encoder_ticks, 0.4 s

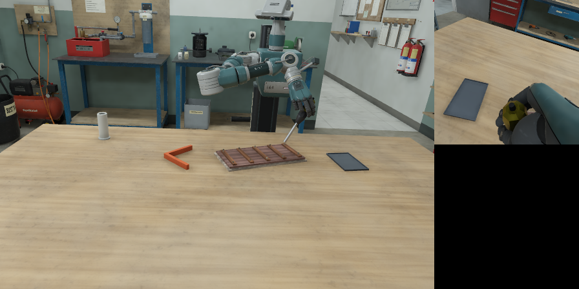R joints 84 28 -73 127 56 -89 104, 442 89 157, -3 40 -92, 100 -2 -4, 0, tips 15 40 122, 24 48 123, 6 50 124, -10 44 55, -22 42 51. Torso joints 540. Base. Camera 1684 -307 527, -92 2 -38, 1 100 4
3007,2368,1214,3496,2687,1038,3231,0,15,40,122,24,48,123,6,50,124,-10,44,55,-22,42,51,540,0,0,2048

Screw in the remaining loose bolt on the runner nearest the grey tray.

2964,2435,1293,3420,2713,1182,3156,0,15,69,107,20,39,119,4,34,112,-10,42,57,-21,41,51,539,0,0,2048
